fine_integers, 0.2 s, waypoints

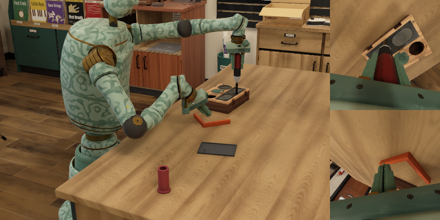R 532 -111 82, 57 35 -74, -82 20 -53, 2. L 663 190 203, 0 1 -100, -98 -17 0, 31. Base. Camera 593 -1972 855, -12 92 -38, 99 12 -3
53191,-11127,8215,-16332,17823,-1688,154,66280,19006,20291,-24042,20153,67,3142,0,0,0

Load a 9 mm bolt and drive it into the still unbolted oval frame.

53245,-9060,8450,-18644,14229,-3445,0,66247,18966,19751,-24074,20164,83,1832,-2,-3,0
